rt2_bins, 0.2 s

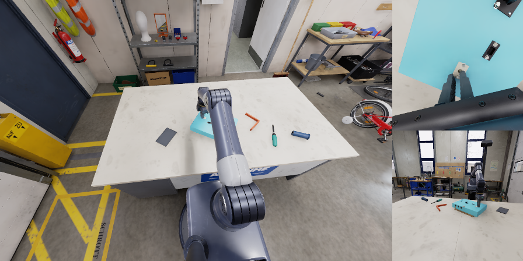R 699 26 80, -1 0 -100, -97 -22 1, 12. Base. Head -6 54. Camera 15 146 842, 58 -6 -81, -10 -99 0

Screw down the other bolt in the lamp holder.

0 129 128 128 128 128 205 228 128 128 128 128 128
